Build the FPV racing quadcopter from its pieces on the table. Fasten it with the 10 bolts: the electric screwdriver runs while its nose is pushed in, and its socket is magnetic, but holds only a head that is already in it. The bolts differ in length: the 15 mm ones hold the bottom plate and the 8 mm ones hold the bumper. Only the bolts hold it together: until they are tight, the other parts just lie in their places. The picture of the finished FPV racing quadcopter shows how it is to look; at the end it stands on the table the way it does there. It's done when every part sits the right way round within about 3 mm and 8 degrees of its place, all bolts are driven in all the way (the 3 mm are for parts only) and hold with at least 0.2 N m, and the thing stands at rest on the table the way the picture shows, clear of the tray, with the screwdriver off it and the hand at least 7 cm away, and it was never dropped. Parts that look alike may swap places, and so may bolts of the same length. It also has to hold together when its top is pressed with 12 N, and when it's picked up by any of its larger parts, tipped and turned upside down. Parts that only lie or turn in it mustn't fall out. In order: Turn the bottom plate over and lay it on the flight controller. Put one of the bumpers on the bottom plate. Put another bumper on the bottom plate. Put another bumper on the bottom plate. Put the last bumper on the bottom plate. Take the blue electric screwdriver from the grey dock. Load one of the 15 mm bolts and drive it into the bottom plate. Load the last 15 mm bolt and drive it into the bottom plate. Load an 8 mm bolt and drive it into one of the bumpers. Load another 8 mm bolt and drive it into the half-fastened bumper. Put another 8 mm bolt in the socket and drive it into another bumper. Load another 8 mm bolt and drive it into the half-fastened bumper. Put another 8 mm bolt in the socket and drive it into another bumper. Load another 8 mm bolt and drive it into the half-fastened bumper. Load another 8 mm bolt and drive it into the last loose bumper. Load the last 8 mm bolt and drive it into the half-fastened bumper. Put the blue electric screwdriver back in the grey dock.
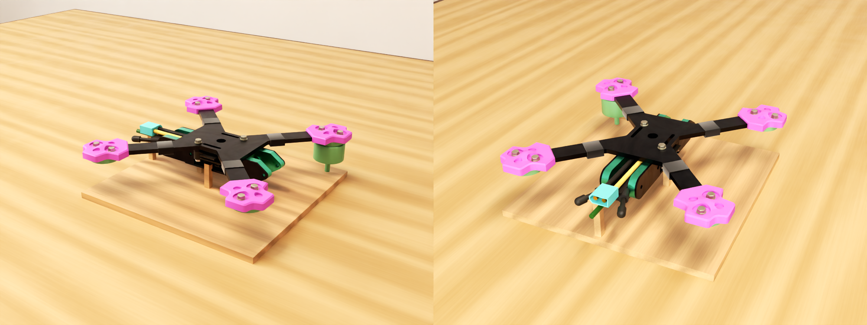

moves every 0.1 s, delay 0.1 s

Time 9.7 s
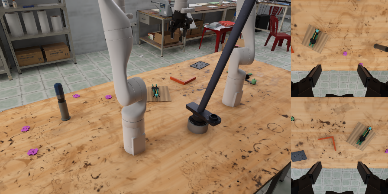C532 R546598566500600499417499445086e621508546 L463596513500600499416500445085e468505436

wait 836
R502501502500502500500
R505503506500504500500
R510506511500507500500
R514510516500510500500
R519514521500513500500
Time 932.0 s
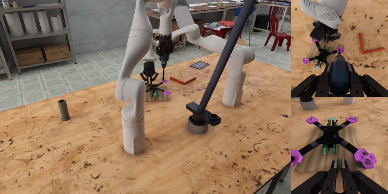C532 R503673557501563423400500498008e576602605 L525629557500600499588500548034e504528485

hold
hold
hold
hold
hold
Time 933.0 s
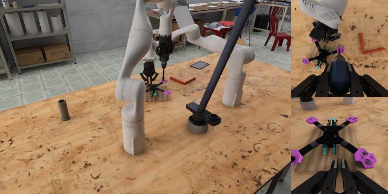C532 R503673557501563423400500498008e576602605 L525629557500600499588501548034e504528485

hold
hold
hold
L500507500
hold
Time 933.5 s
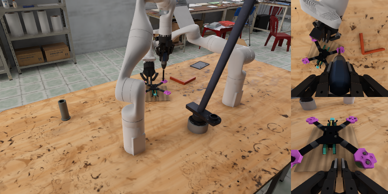C532 R503673557501563423400500498008e576602605 L525629557500600499587500549034e504528485

hold
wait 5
Le495501503
hold
hold
hold
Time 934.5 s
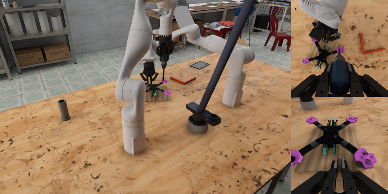C532 R503673557501563423400500498008e576602605 L525629557500600499588501548034e503528486

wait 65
L500506500
L500505500
L500504500
L500502500
L500500500
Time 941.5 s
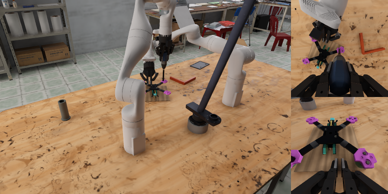C532 R503673557501563423400500498008e576602605 L525629557500600499588500548034e502528486

L500498500
L500495500
L500491500
R500501502 L500485500
R500499503 L500483501
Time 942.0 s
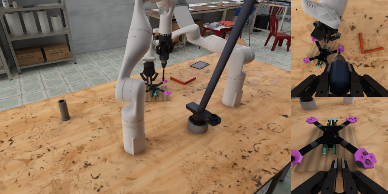C532 R503673557501563423400500498008e576602605 L525626557500600500588500548034e502527485

R500494505 L500486500
R499488507 L500488499
R499482509 L500490500
R502478511 L500494500
R506476516501501499500 L500497500
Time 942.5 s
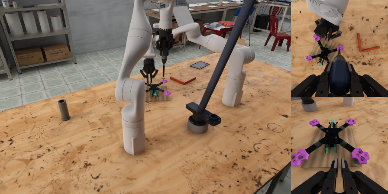C532 R502668561501564423400500499008e576599605 L525620557500600500588500548034e502526484

R510476520502502497500 L500498500
R516481521503504496500
R522485521505505495500
R530490524506507493500
R535493527507509491500
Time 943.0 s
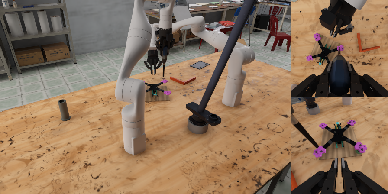C532 R511657571500569427400506506008e583589606 L525620557500600500588500548034e502526484

R541496531508510490500e536477505
R542497531508510490500
R544499531509511490500
R544501531509511491500
R542500530508511492500
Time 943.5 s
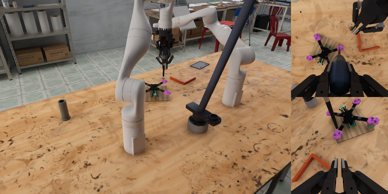C532 R532656588500579439406521527008e601576609 L525620557500600500588500548034e502526484

R540501528507511492500
R540501528508512492500e531481495
R542501528509512492500
R542500529509512493500
R540499529509512494500
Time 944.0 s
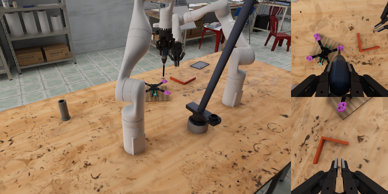C532 R554656603500587451418528550008e619565607 L525620557500600500588500548034e502526484

R542499531509513494500
R542499531508513494500e526485490
R541499530508513494500
R540500528508513495500
R539499527509513495500
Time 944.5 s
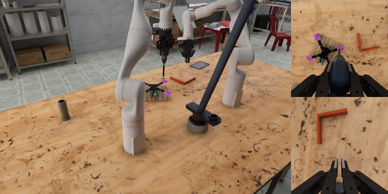C532 R576656620499594465436526572008e633556601 L525620557500600500588500548034e502526484

R541500528509513495500e523489488
R542500529509514496500
R544501530509514497500
R542502529508514498500
R540505528508513498500
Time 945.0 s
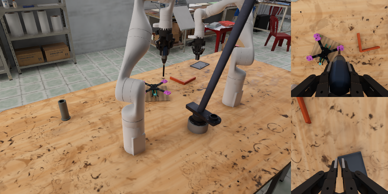C532 R598657635499598481458517589008e645550595 L525620557500600500588500548034e502526484

R540509529509514498500
R539512528509514498500
R535515525508512498500e517505497
R529517522507510499500
R522518517505508500500
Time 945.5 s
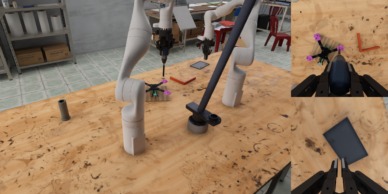C532 R618663650499600495481505598008e654550592 L525620557500600500588500548034e502526484

R516516513504506500500
R508514507
R503510503502501499500
R501506501
R500505499500500500500
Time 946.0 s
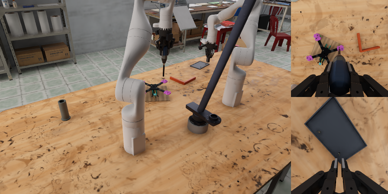C532 R624670655500600500489500599008e658554593 L525620557500600500588500548034e502526484

hold
R500502500
hold
hold
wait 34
R500500500500500501500
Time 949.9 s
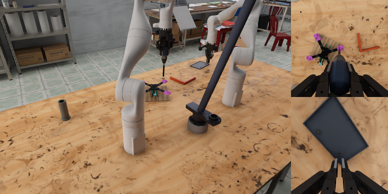C532 R624671655499600500489500599008e658554594 L525620557500600500588500548034e502526484

R499500499500500505500
R499501499499500510503
R498501499498499515503
R497500499498498517503
R498501499498498518495
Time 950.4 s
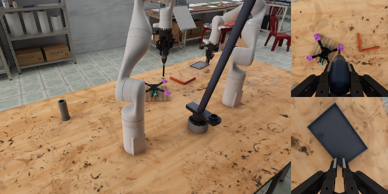C532 R623671654483599498488500599011e666558592 L525620557500600500588500548034e502526484

R497501499497499518489
R498501499497499518500
R498501499498499516500
R499503499499499512500
R498503500499499508500
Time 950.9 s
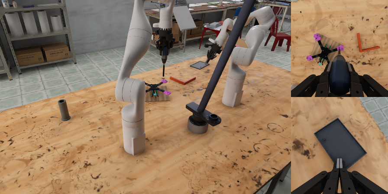C532 R622671654455589493485500599000e682572589 L525620557500600500588500548034e502526484

R499503500500500504500
R499503499
R497502499
R495501498
R495500498
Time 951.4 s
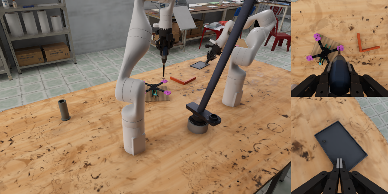C532 R621673654450586493485499599000e685577589 L525620557500600500588500548034e502526484

R495499499
R495499500
R496500499
R497500499
R498498500
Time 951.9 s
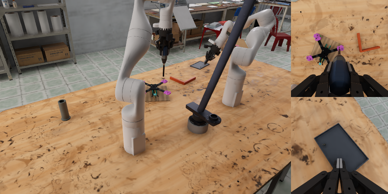C532 R619673653450587493485499599000e684576589 L525620557500600500588500548034e502526484

R499495500
R499493500
R500494500
R500495501
hold
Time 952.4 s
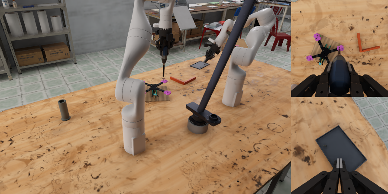C532 R618670653451587493485499599000e683575589 L525620557500600500588500548034e502526484

hold
hold
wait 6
R500500500500500499500
R500500500500500498500
R500500500501500495500
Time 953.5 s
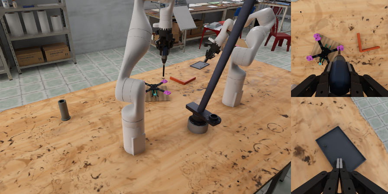C532 R618670653451587493485500599000e683574589 L525620557500600500588500548034e502526484

R502500501501500490500
R502500501502500486514
R502501501502500482506
R503501501503500479506e464470508
R501500501503500478500
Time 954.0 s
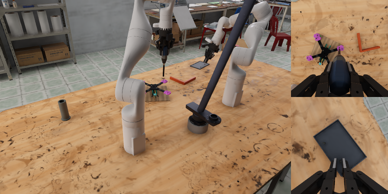C532 R619670653469595495485500599015e674564591 L525620557500600500588500548034e502526484

R503500501503500477500
R502500501503500478500
R502499502503500480503
R502499501503500484500
R501499501502499488500
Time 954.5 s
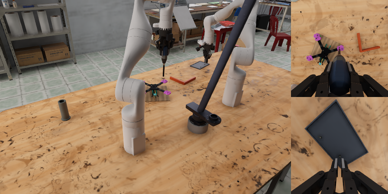C532 R620670654507600501485500599007e651552595 L525620557500600500588500548034e502526484

R501499501501500491500
R500500500500500495500
hold
hold
hold
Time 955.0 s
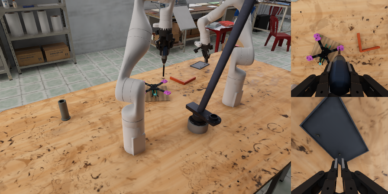C532 R621670654520598503485500599007e641550596 L525620557500600500588500548034e502526484

hold
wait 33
R500501500
R501503500
R502506500
R502508500500501500500
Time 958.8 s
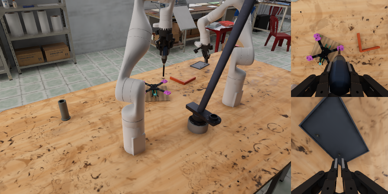C532 R621671654520598503485500599007e641550597 L525620557500600500588500548034e502526484

R502508500
R501506500
R500504500
R499502501
R499502500
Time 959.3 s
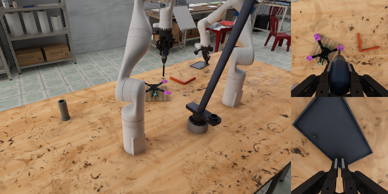C532 R622674654520598502486500599007e642552598 L525620557500600500588500548034e502526484

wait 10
R500501500500500500495
hold
hold
hold
hold
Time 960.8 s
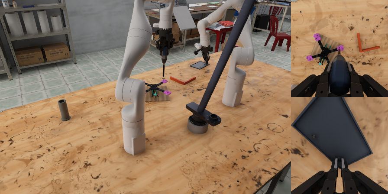C532 R621674655520598503486500599003e641552598 L525620557500600500588500548034e502526484

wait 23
R500499500
R501497500
R500493499
R499488498 L500498499
R496485493499498502500 L499496497501498499500
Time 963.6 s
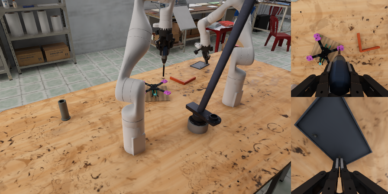C532 R621672654520598503486500599002e641551597 L525620557500600500588500548034e502526484

R493482487497497503500 L497494494503496497500
R489480479495496505500 L495491491505494494500
R484481471493495507500 L493489486507492492500
R482486466492494508500e516492489 L492485480509490490500
R478490463491493509500 L491482476510488488500
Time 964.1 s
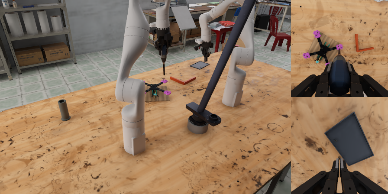C532 R616663643512599496478506597002e645545592 L523617552509599509582488556034e497518474

R477494460490492510500 L490480475510487486500
R475496458490492511500 L490482476509488486500
R472498456490492512500 L491485479508490487500
R469499456491491512500 L492487483506492490500
R468500457491491512500e515509501 L494489488504494492500
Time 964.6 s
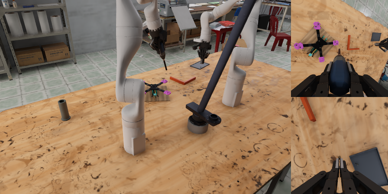C532 R602660621495598480462516591002e653543588 L519608540528592529562460567034e486506447

R468501460492492512500 L496492492503496495500
R468501462492493512500 L497495496502497497500
R466500463492492513500
R463500463492492514500 L500499499
R461500465493492514500
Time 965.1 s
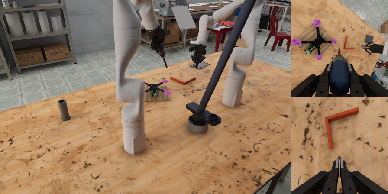C532 R585660600478591465445518581002e658548589 L517606537532588534555453569034e483504438

R460500467493493514500e505527515
R460500470493493514500
R460500472494493514500
R457500472495494514500
R459501471495494514500
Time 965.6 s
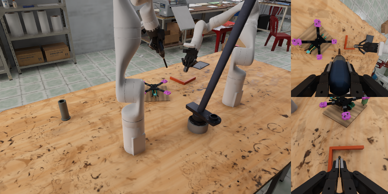C532 R564660583463579451430512571002e660561597 L517606537532588534555453569034e483504438

R463502472495495513500
R469502476496496512500
R475502481497497509500
R483502487498498507500
R489501490499498505500
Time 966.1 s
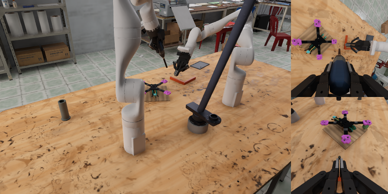C532 R547661570453566442423502564002e656576605 L517606537532588534555453569034e483504438

R494500495
R497500497
R499500500499500500500
hold
hold
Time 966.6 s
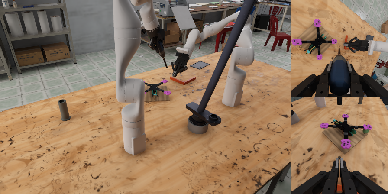C532 R544661568451564440423500563002e655579606 L517606537532588534555453569034e483504438

hold
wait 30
R500500500501500500500 L500499501
R500500500501500501500 L503500503499499500500
R500500500502500502500 L506502506497497501500
R500500500503499503500 L511504511495495502500
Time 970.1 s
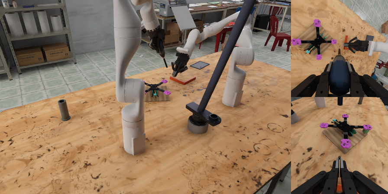C532 R545661569451564441423499563002e655580606 L518606538531589534555454570034e484504438

R499499500504499505500 L516505517494493503500
R499499501505498506500 L521508522492490504500e523510534
R499500501505498507500 L523510524491489504500e533514538
R498500501507498508500 L523512525491489504500
R499500502508498510500 L522513524492490504500
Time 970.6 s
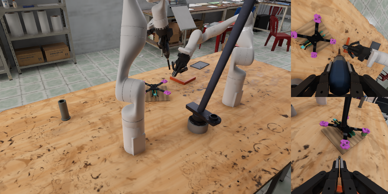C532 R544661569446563445421486560002e659581605 L527610548521595525544468584034e493508454

R499499501508497510500 L520514520493492503500
R499500501507498508500 L516514517495493502500
R498500500505498506500 L510512512497495501500
R498500501504499505500 L506510508
R500499500502499504500 L503506504500499500500
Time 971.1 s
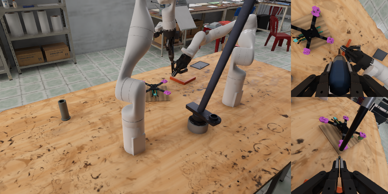C532 R543661569439561450423467554002e666586603 L535618557514598517534480592034e505518470

R500500500502499502500 L502504501
hold
L500499500
hold
hold
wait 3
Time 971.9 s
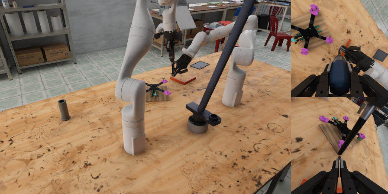C532 R543661569438561451423464552002e667588603 L536620558513598517533480592034e506519472

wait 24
R500499500
R500498499
R501498498
R501496497
R501495498
R500495498
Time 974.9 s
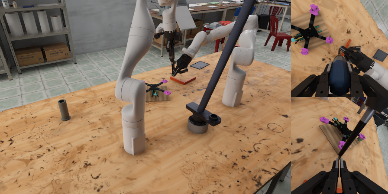C532 R543660569438561451423464552002e668587603 L536620558513598517533480592034e506519472

R500496499
hold
R499498500
hold
R499499500498501498500
